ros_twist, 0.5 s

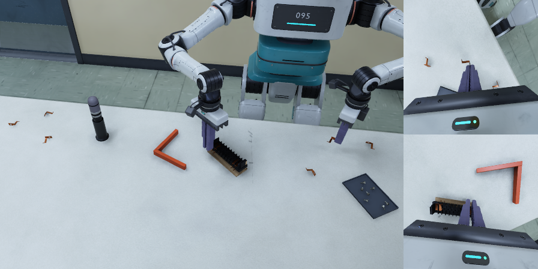R 532 -278 57, 4 0 -100, -67 -74 -2, 6. L 437 164 54, -4 -3 -100, -90 43 2, 1. Base. Camera 1391 -180 961, -70 -10 -70, -14 99 0

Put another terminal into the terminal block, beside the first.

right_twist: {linear: {x: -0.036, y: 0.148, z: 0.119}, angular: {x: 0.51, y: -0.46, z: -0.02}}
right_gripper: {position: 0.012}
left_twist: {linear: {x: 0.026, y: -0.164, z: 0.082}, angular: {x: -0.29, y: 0.56, z: 0.92}}
left_gripper: {position: 0.000}
cmd_vel: {linear: {x: 0.000, y: 0.000}, angular: {z: 0.000}}
